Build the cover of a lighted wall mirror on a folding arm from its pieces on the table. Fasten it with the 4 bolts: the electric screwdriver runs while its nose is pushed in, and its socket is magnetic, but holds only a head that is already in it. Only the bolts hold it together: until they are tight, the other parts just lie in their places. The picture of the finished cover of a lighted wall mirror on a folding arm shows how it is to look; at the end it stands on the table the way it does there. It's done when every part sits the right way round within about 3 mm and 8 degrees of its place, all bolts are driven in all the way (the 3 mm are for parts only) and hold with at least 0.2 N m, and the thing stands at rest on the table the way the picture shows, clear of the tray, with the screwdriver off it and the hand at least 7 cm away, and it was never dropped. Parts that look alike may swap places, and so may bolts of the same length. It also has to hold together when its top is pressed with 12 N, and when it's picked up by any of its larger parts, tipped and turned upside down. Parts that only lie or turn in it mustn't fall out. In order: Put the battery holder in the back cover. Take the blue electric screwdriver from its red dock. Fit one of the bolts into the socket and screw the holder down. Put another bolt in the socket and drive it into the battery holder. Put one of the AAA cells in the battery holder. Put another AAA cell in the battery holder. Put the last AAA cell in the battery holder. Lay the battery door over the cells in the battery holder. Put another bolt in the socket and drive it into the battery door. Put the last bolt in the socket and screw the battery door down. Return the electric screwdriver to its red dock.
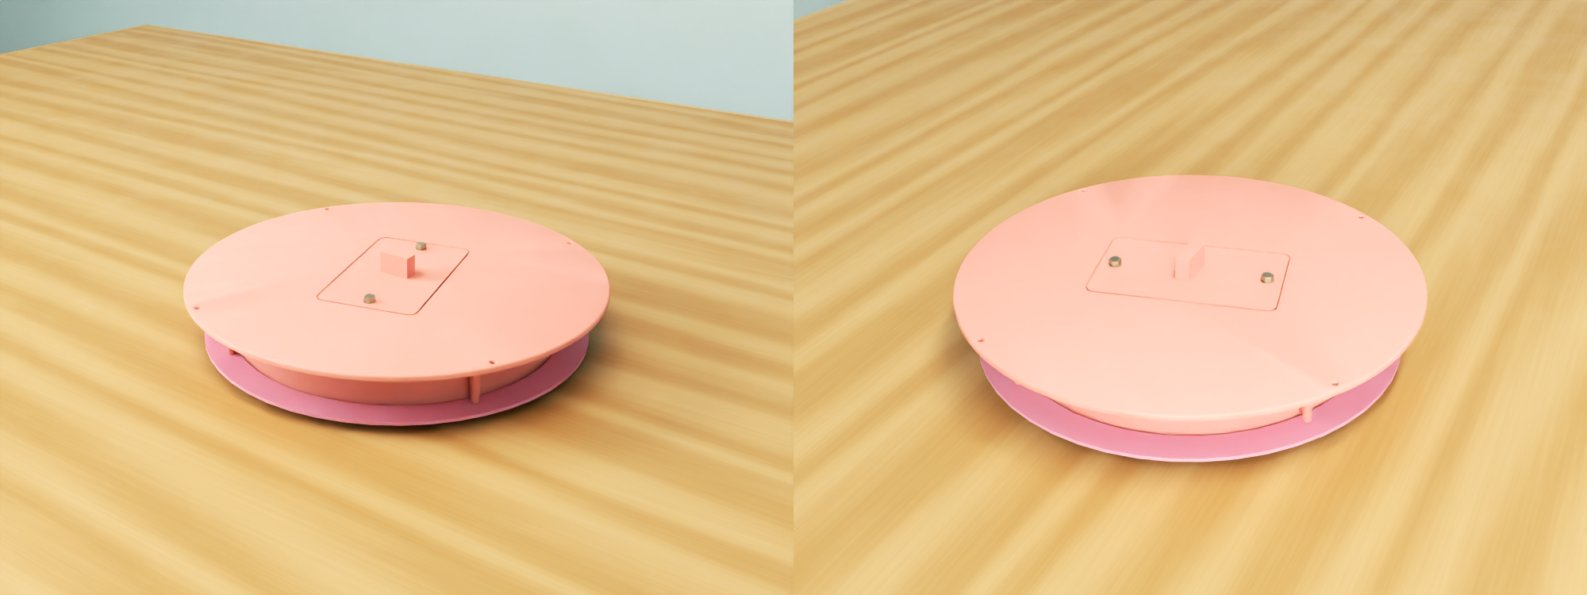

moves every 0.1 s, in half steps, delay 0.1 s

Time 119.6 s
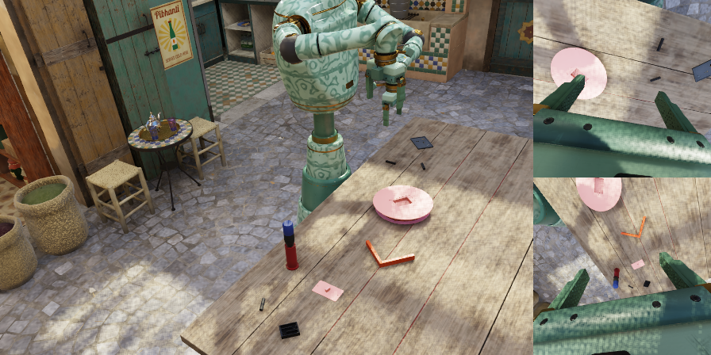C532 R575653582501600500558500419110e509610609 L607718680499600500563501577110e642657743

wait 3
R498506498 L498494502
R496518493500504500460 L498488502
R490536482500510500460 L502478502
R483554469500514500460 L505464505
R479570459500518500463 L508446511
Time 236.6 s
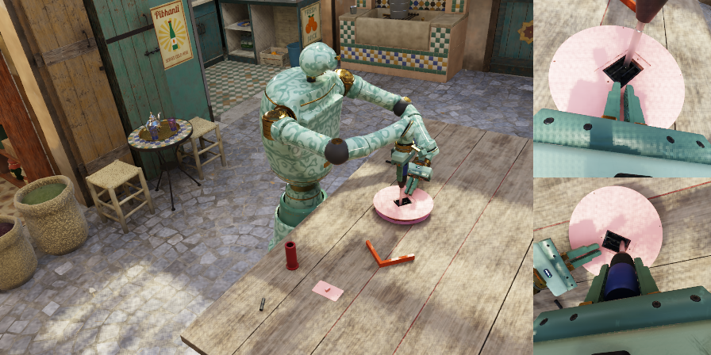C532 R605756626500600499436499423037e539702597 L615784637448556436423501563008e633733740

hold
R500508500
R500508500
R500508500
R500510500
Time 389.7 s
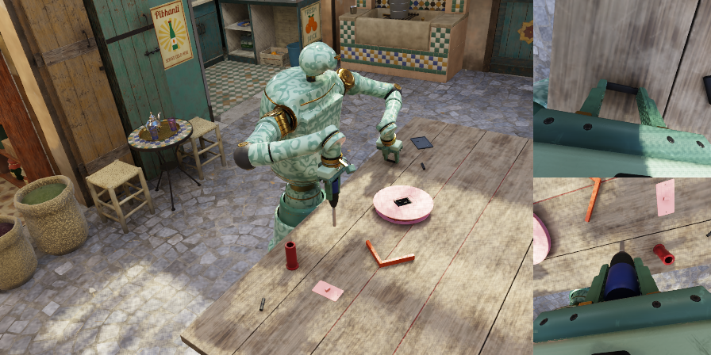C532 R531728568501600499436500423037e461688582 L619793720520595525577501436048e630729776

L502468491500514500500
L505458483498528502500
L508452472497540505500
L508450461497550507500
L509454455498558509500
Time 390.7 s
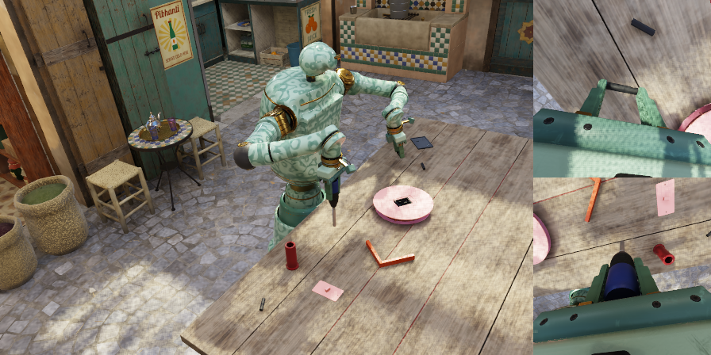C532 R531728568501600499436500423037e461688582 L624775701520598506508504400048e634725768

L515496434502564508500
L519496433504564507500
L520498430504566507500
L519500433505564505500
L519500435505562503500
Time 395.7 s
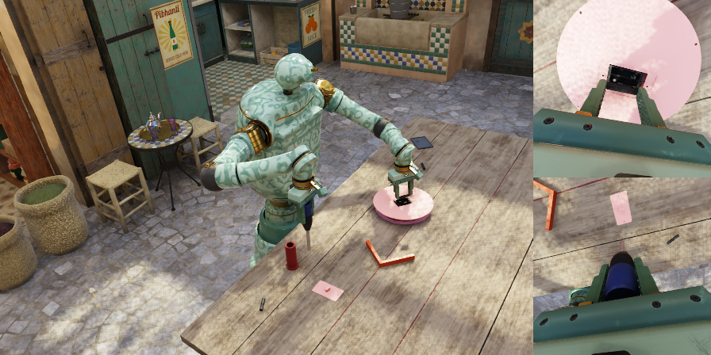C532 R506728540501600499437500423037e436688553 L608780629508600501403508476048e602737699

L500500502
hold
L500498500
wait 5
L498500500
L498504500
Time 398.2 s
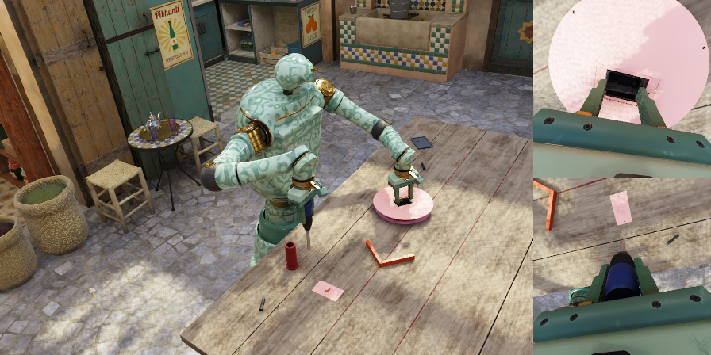C532 R506728540501600499437500423037e436688553 L609785628508600501403508476048e601740699

L496500501
L496502501498500502500
L496502501497500507500
L498502500498500509500
L498502498498500509500
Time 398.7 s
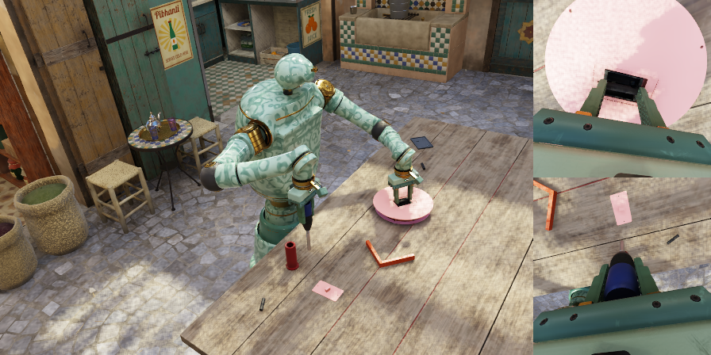C532 R506728540501600499437500423037e436688553 L608785628505600500403505476048e600740699

L498502498
L498502500498500502500
L498504502
L498504502500500502500
hold
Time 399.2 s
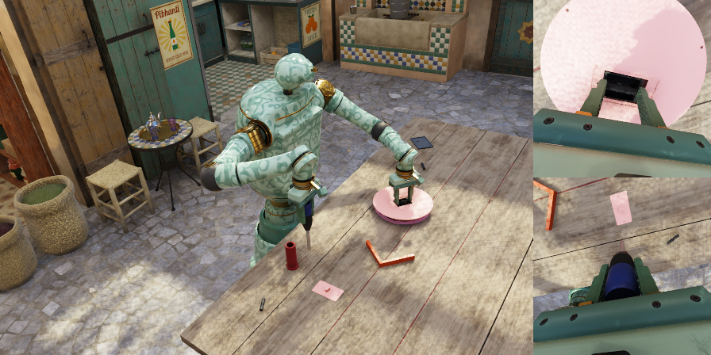C532 R506728540501600499437499423037e436688553 L608786628501600499403501476048e600741700

hold
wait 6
L498498500500500500514
L498498500500500500505
hold
hold
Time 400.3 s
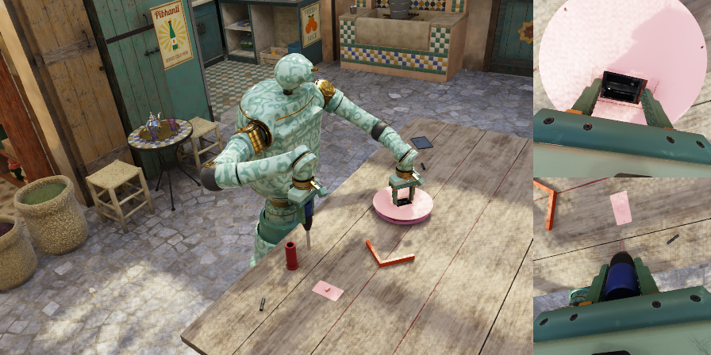C532 R506728540501600499437500423037e436688553 L608786628501600499403501476061e600741699

L500500500
L502498500
L500492502498500498464
L502488498485500495500
L504490491468500492500
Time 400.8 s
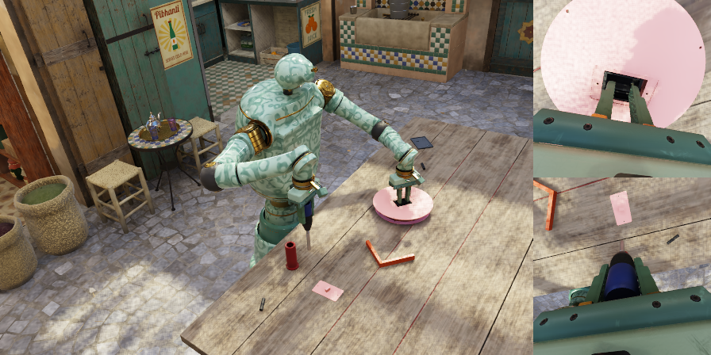C532 R506728539501600499437500423037e436688553 L608785627502600497403501476016e600741700

L506496489463500491500
L504502489470500492500
L502506491481500496500
L502508498491500498500
L499504504
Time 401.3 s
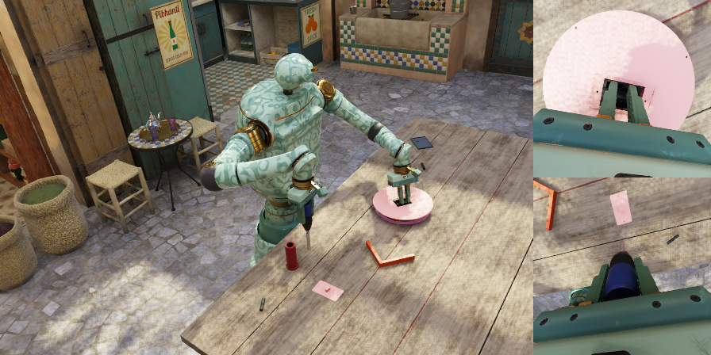C532 R506728540501600499437500423037e436688553 L609786625508596473403501476016e598747710

L497502507
L497500507
L498500509
hold
L501500504
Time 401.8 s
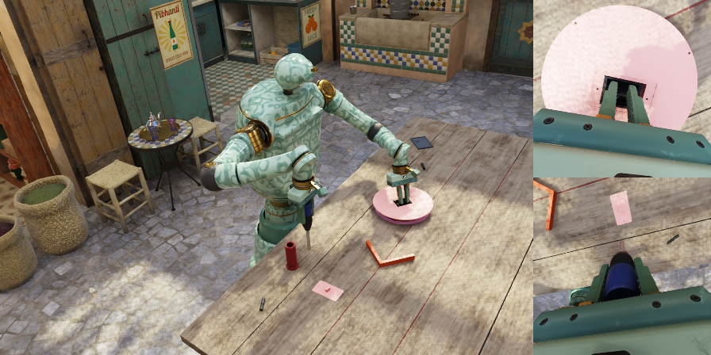C532 R506728540501600499437500423037e436688553 L609786626508596472403501476016e598748712

L500500500
L501498496
L501498494e494504489
L501500494
L499500496
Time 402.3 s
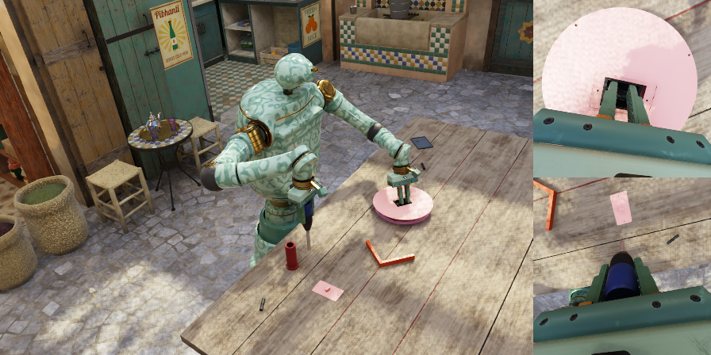C532 R506728539501600499437499423037e436688553 L609786626508596472403501476016e597748711

L500496498
L499488504504500501500
L496480511511500502500
L492472522522500506500
L490464531532500508500
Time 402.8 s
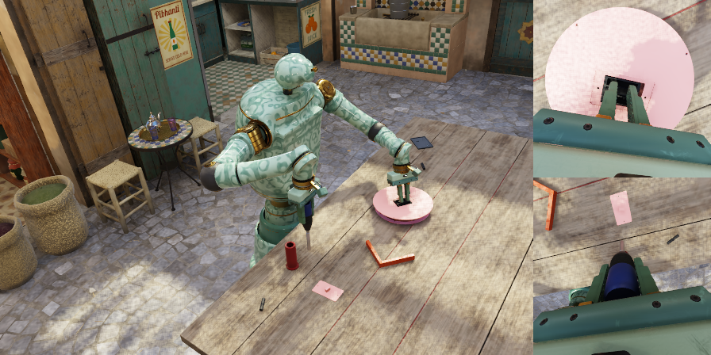C532 R506728540501600499437499423037e436688553 L608784627507597478403501476016e598747709

L492466528532500508500
L492474522524500507500
L495484513515500505500
L497492507
hold
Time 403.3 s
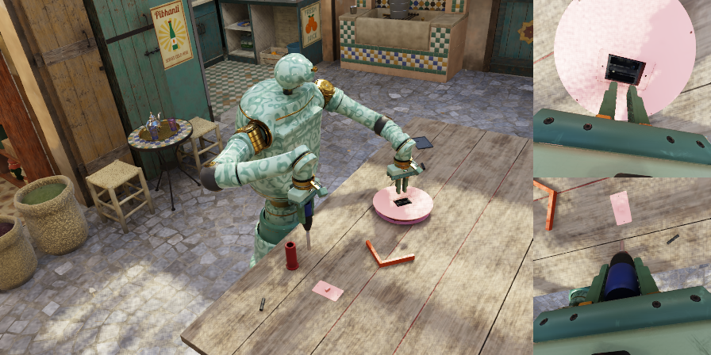C532 R506728540501600499437499423037e436688553 L607777632501600499403501476016e604737704

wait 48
L500498502
L504498509500496500500
L511498522500492500490
L521498543500482500500
L533496560500472500500
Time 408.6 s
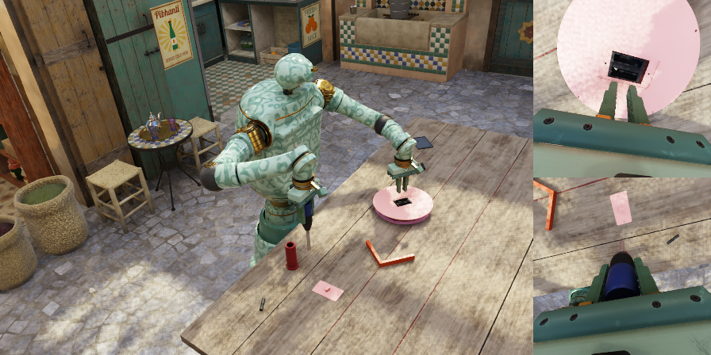C532 R506728539501600499437500423037e436688553 L608777634501600499404501473009e604736705

L540496575500466500500
L544500583500460500500
L546502584500458500500e504492579
L546500582500458500500
L545500587500458502500
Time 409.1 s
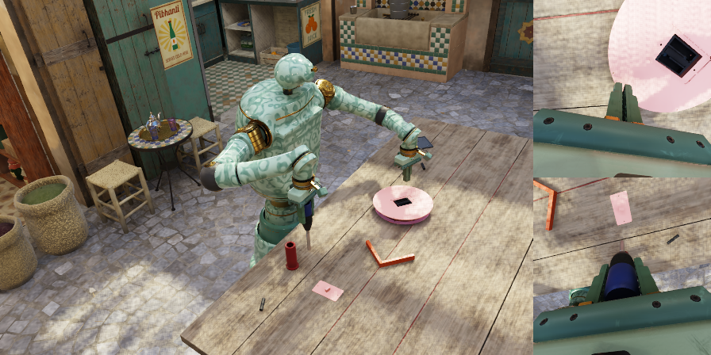C532 R506728540501600499437500423037e436688553 L619777654502600499418501443003e607733725

L543498589500458502500
L545500595502458500500
L547504598502456500500
L547504596500456500500
L546504591500458500500
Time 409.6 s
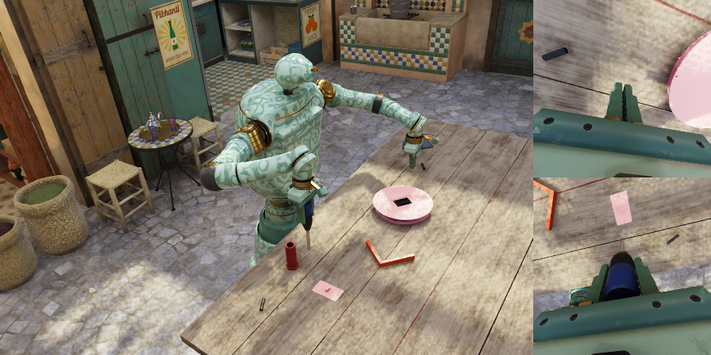C532 R506728540501600499437500423037e436688553 L631777678501600500447501415003e606727746

L544516583500458500500
L541532577500460500500
L532542567502464500500
L523544552502470500500
L517538533500480498500
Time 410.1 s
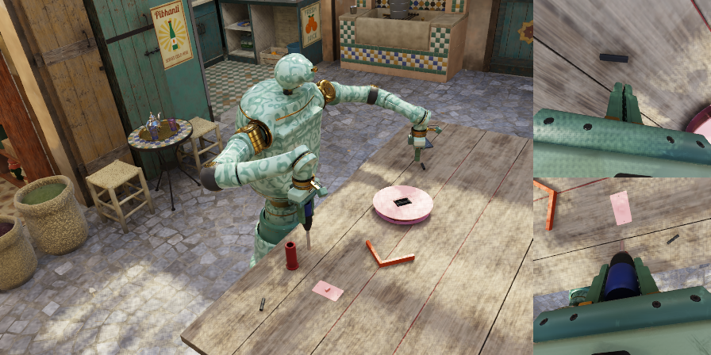C532 R506728540501600499437500423037e436688553 L642784700501600501482501402003e601722759

L510526518500488498500
L504514509
L501508504
L500502500500500500500
L498500500
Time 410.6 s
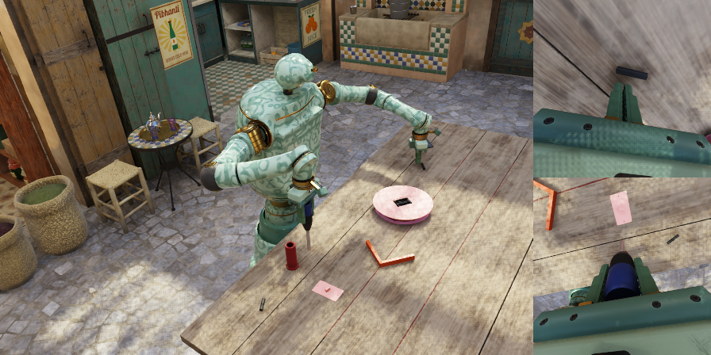C532 R506728540501600499437499423037e436688553 L645790705501600501493501400003e600723761

hold
hold
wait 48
L506500499
L515500493
L524500489
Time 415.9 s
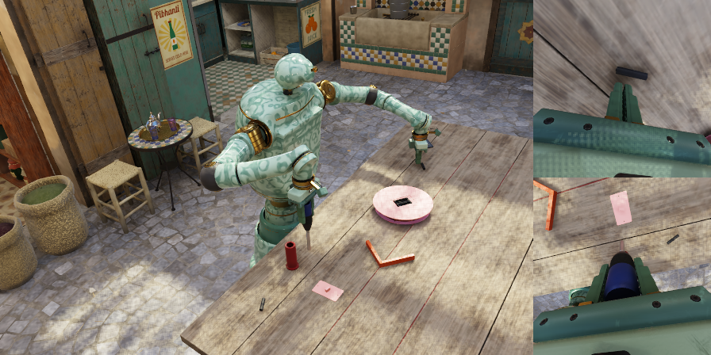C532 R506728540501600499437499423037e436688553 L646790705501600501493501400003e600723760

L534500487
L530504488
L517506492
L506506499
L500506500
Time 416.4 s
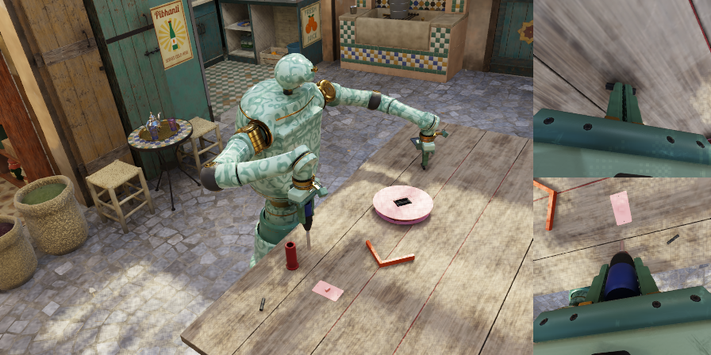C532 R506728540501600499437499423037e436688553 L652792702501600501493501400003e602727754

L498506502
L496504503
L493500504
L489500504
L484500503
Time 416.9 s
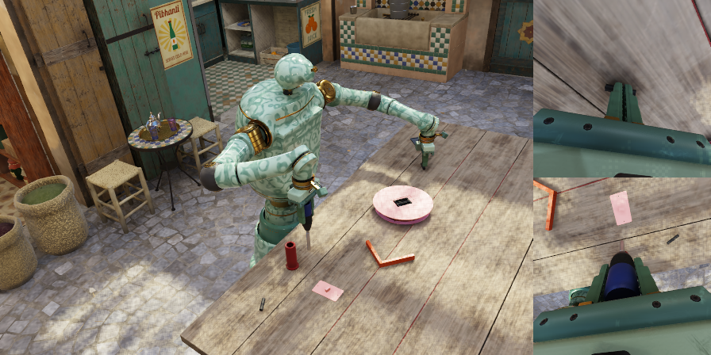C532 R506728539501600499437500423037e436688553 L652793702501600501493501400003e602727754

L482500504
L482500504
L484502503
L484502501
L484502501
